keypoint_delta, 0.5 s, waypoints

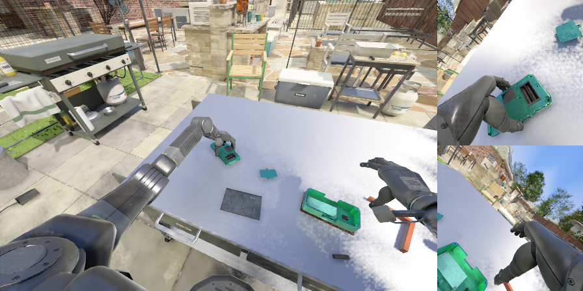R 432 417 265, 17 89 43, 14 -45 88, 96, tips 15 -13 123, 21 105 124, 4 106 125, -13 107 122, -28 105 102. L 16 587 579, -1 100 0, -85 -1 -53, 79, tips 15 -1 124, 24 -95 125, 6 -95 125, -10 -41 57, -21 -40 52. Base. Head 22 40. Camera 603, -2 69 73, 100 2 0

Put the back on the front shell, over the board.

R500500500500500500500500500t500500500m500500500l500499500 L500468500514500507489500492t502455493i499523500m499523498r500498498l500499499 B500500500
